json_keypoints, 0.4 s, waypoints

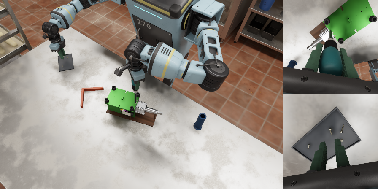R 399 -500 45, -1 11 -99, -89 -46 -4, 18. L 430 152 286, 0 0 -100, -51 -86 0, 34. Base. Camera 914 551 1074, -47 -35 -81, -62 79 2
{"right": {"points": [401.0, -512.8, 164.7, 415.9, -491.1, 46.1, 382.5, -508.3, 44.7]}, "left": {"points": [429.5, 152.7, 406.1, 416.2, 129.0, 286.1, 443.6, 175.6, 286.0]}, "base": [0.0, 0.0, 0.000]}

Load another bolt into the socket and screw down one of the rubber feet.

{"right": {"points": [404.5, -520.2, 144.5, 416.0, -499.2, 25.4, 382.2, -515.4, 25.2]}, "left": {"points": [429.5, 152.7, 406.9, 424.7, 143.4, 286.9, 435.1, 161.1, 286.9]}}
